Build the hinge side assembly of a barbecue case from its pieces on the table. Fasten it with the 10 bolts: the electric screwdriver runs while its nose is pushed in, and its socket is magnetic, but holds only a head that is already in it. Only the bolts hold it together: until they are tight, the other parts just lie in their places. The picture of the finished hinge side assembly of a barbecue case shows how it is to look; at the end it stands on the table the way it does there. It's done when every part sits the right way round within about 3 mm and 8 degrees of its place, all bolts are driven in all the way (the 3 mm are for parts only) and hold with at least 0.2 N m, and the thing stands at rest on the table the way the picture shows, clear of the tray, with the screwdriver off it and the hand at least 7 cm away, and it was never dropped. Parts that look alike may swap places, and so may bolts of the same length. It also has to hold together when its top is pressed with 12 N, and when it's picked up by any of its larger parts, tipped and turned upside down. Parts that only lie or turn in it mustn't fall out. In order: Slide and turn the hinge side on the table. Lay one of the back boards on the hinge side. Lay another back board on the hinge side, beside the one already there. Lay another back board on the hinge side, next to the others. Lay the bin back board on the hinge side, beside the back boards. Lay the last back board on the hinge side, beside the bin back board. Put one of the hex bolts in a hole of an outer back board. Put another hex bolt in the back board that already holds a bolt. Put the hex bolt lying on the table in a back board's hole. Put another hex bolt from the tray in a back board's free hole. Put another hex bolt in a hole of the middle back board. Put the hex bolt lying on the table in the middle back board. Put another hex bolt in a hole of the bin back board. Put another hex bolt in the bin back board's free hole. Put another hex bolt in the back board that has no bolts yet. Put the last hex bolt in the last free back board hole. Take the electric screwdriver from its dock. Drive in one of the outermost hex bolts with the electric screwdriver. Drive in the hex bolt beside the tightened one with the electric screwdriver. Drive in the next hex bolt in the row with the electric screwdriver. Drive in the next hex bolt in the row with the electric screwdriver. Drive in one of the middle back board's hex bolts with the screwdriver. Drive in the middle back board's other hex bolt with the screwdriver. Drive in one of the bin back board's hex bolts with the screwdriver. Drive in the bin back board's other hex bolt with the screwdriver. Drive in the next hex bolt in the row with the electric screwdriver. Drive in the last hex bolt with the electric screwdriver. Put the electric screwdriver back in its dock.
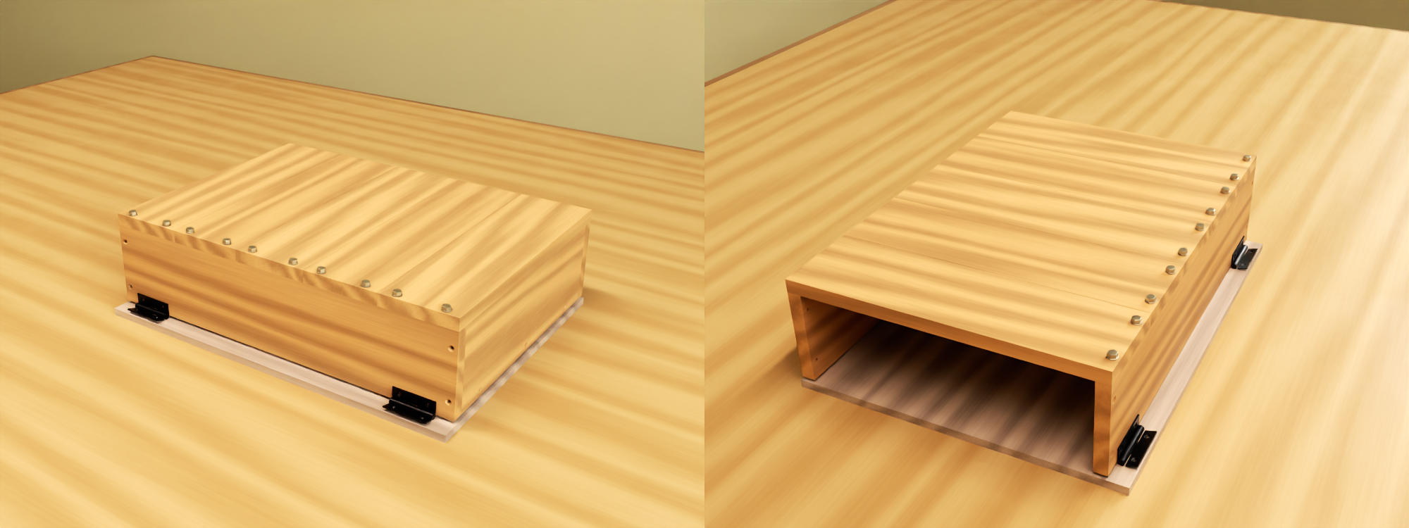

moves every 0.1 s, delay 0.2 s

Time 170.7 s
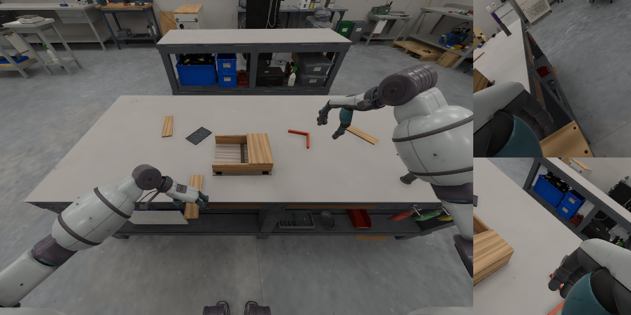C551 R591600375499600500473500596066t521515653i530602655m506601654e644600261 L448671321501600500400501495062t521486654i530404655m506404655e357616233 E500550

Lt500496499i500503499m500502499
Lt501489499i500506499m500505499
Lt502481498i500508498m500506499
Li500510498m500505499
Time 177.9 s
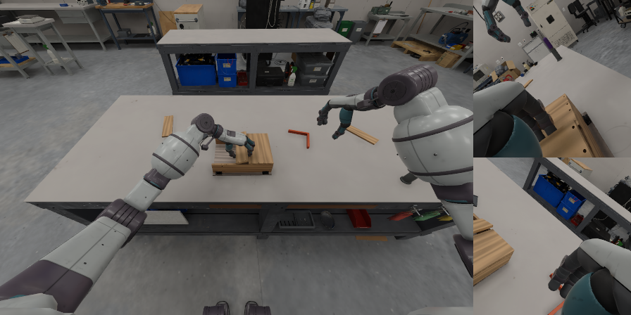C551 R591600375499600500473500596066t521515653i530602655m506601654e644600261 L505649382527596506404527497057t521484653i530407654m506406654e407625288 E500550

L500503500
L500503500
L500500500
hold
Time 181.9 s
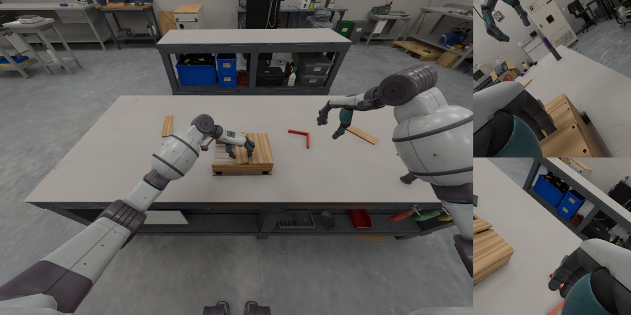C551 R591600375499600500473500596066t521515653i530602655m506601654e644600261 L504649381527596506404527497057t521484653i530407654m506406654e407625288 E500550

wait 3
Lt500482498
Lt500488499i500507499m500505499
Lt500497500i500502500m500501500
Lt500501500i500499500m500499500
hold
Lt500501500i500499500m500499500
Li500499500m500499500
Lt500504500i500496500m500496500
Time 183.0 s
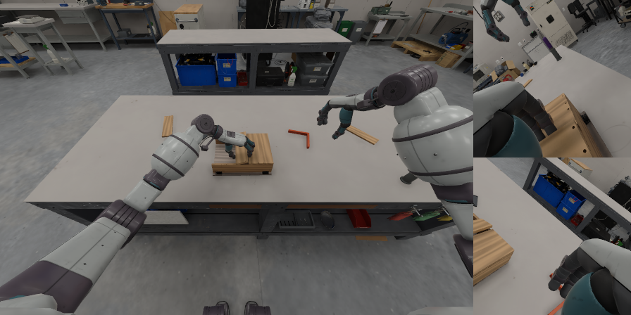C551 R591600375499600500473500596066t521515653i529602655m506601654e644600261 L504650381527596506404527497060t521486653i530405655m506405654e407625288 E500550

hold
Lt500502500i500496500m500496500
Lt500498500i500497500
Lt500497500
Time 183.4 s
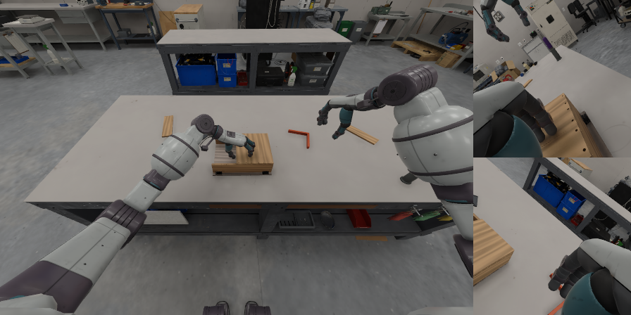C551 R591600375499600500473500596066t521515653i530602655m506601654e644600261 L504650381527596507404527497068t521489653i530401655m506401654e407625288 E500550

Lm500499500
Lt500498500i500499500
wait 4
L501500500
L503499500
L504499500
L504499500
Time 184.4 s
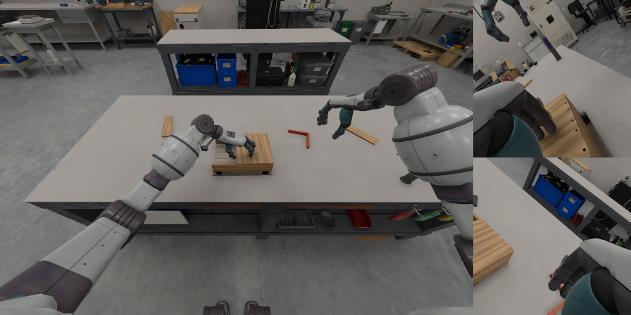C551 R591600375499600500473500596066t521515653i530602655m506601654e644600261 L505650381527596507404527497066t521486653i530399655m506399654e407625288 E500550

hold
hold
L500499500t500497500
L498497500t500496500
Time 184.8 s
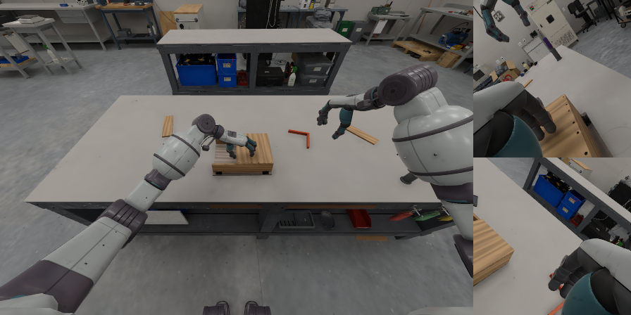C551 R591600375499600500473500596066t521515653i529602655m506601654e644600261 L506649381527596507404527497068t521488653i530399655m506399654e408625289 E500550

L497491500
L496485500
L497476500
L499472500
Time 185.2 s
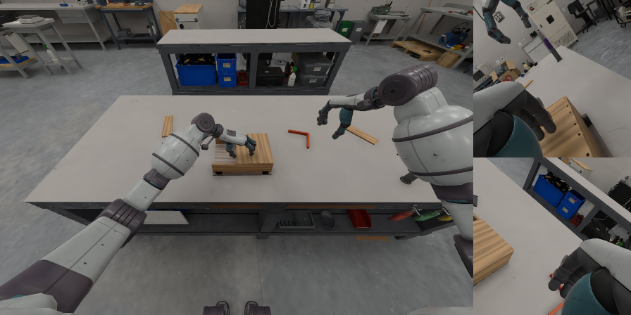C551 R591600375499600500473500596066t521515653i530602655m506601654e644600261 L505646381527596507404527498065t521485653i530399655m506399654e407625289 E500550

L500480500t500501500
L500492500
hold
hold
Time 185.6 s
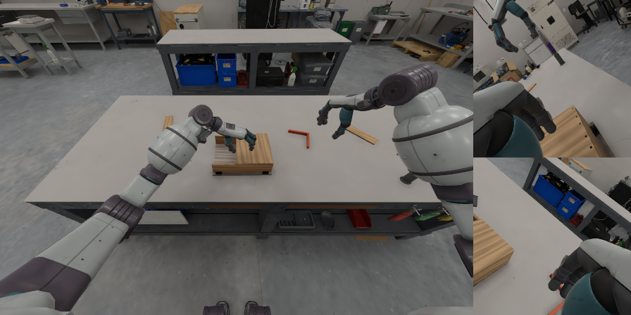C550 R591600375499600500473500596066t521515653i529602655m506601654e644600261 L504638381527596507404527497065t521485653i530399655m506399654e406622291 E500550

hold
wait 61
L500496500
L500492500
L500488500
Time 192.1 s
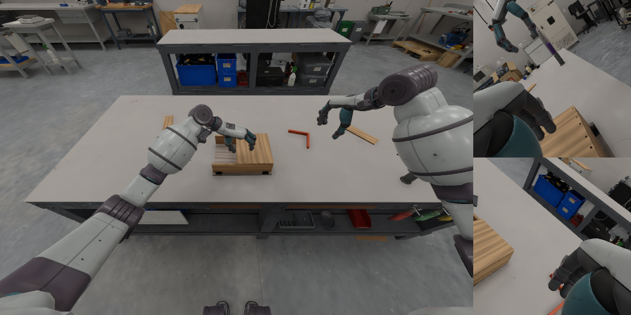C551 R591600375499600500473500596066t521515653i530602655m506601654e644600261 L504638381527596506404527497066t521485653i530399655m506399654e406622291 E500550

L500488500
L500492500
L500497500
hold
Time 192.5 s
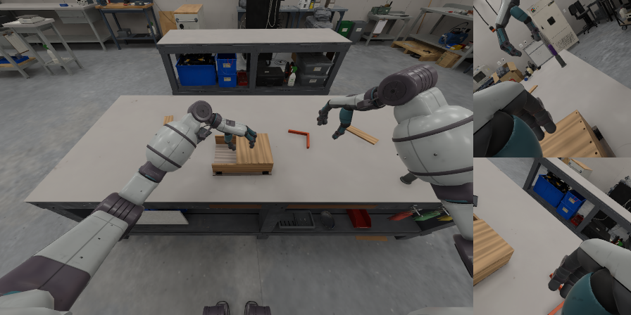C551 R591600375499600500473500596066t521515653i530602655m506601654e644600261 L504633381527596507404527497066t521485653i530399655m506399654e405621293 E500550

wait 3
B500498503
B499494509
B497488518
B496482527
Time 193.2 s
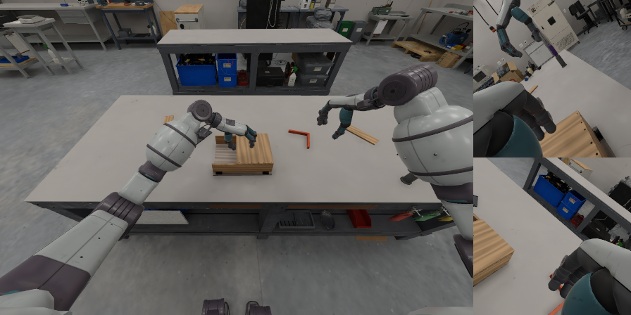C551 R591600375499600500473500596066t521515653i530602655m506601654e644600261 L504633381527596507404527497066t521485653i530399655m506399654e406621293 E500550

B495476535
B494472542
B494468548
B494465552
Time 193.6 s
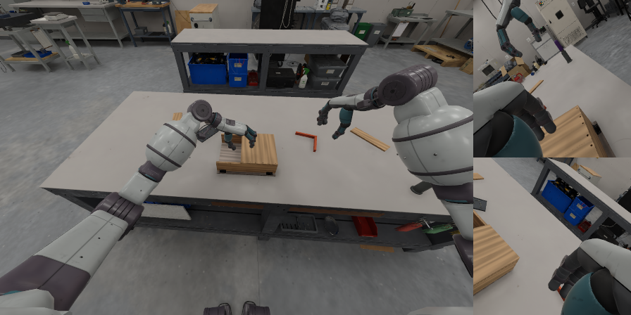C550 R591600375499600500473500596066t521515653i529602655m506601654e644600261 L504633381527596507404527497066t521485653i530399655m506399654e405621293 E500550

B493462556
B493461558
B493461558
B493462557
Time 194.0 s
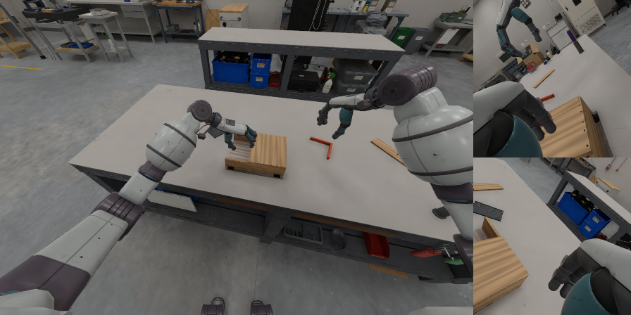C551 R591600375499600499473500596066t521515653i530602655m506601654e644600261 L504633381527596507404527497066t521485653i530399655m506399654e405621293 E500550

B493464555
B494466551
B494469546
B495473539
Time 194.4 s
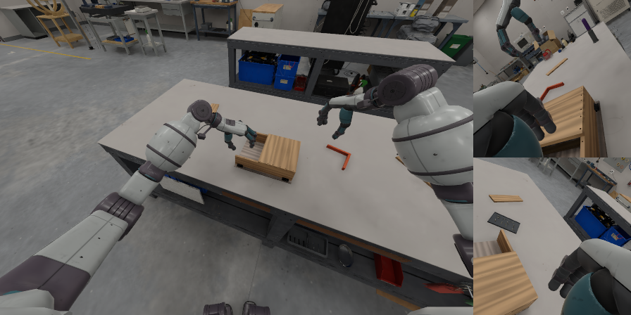C550 R591600375499600499473500596066t521515653i530602655m506601654e644600261 L504633381527596507404527497066t521485653i530399655m506399654e405621293 E500550

B496479532
B497484524
B498490516
hold
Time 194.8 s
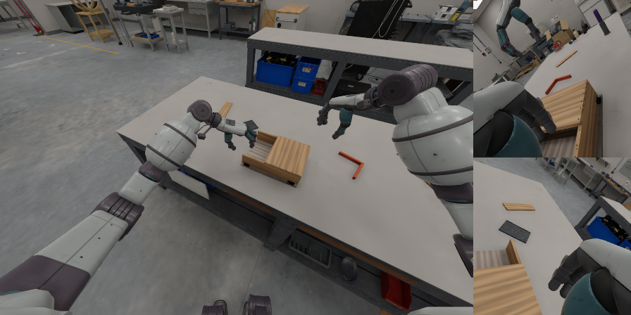C550 R590600375499600500473500596066t521515653i530602655m506601654e643600261 L504633381527596507404527497066t521485653i530399655m506399654e405621293 E500550

hold
hold
hold
hold
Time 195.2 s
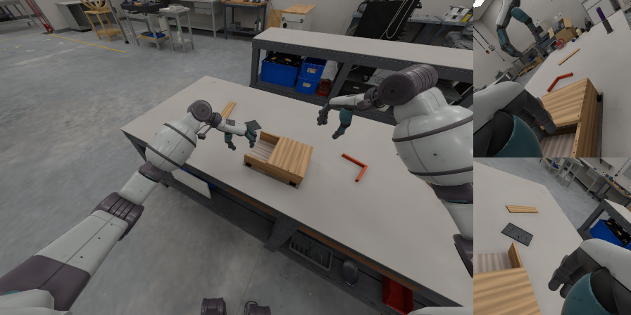C551 R591600375499600500473500596066t521515653i530602655m506601654e644600261 L504633381527596507404527497066t521485653i530399655m506399654e405621293 E500550

hold
hold
hold
hold
